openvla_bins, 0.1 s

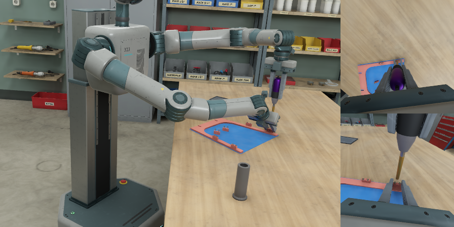R 468 68 1736, 43 39 81, 80 24 -55, 28. L 479 -83 1692, -5 94 34, 80 24 -55, 34. Base. Camera 632, 6 -94 -33

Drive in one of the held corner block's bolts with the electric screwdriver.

128 128 128 128 128 128 1 126 130 129 128 128 128 0 128 128 128
